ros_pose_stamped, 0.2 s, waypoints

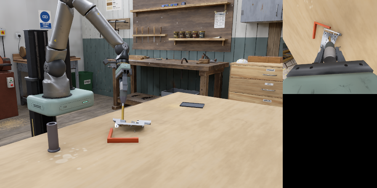R 449 112 180, 33 -33 -89, -80 41 -45, 36. Base. Camera 1281 -792 430, -61 76 -22, 78 62 0
pose: {position: {x: 0.4489, y: 0.1119, z: 0.1801}, orientation: {x: -0.492, y: 0.837, z: -0.233, w: 0.057}}
gripper: {position: 0.0358}
base: {forward: 0.0000, left: 0.0000, turn_left: 0.000}

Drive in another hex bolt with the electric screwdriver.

pose: {position: {x: 0.4494, y: 0.1129, z: 0.1812}, orientation: {x: -0.493, y: 0.838, z: -0.229, w: 0.054}}
gripper: {position: 0.0004}
base: {forward: 0.0000, left: 0.0004, turn_left: 0.000}
